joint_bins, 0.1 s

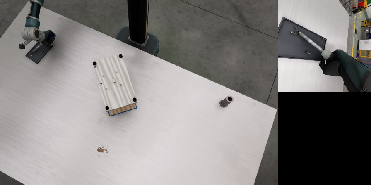R joints 45 51 -55 79 73 -106 141, 467 -301 22, -7 53 -85, -61 -70 -39, 0, tips 35 64 102, 20 38 67, 6 37 67, -10 33 62, -22 32 59. Torso joints 695. Base. Camera 885 477 1310, -28 -13 -95, -44 90 1

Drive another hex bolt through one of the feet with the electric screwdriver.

129 127 128 126 128 128 127 0 128 128 128 128 128 128 128 128 128 128 128 128 128 128 128 128 128 128 128
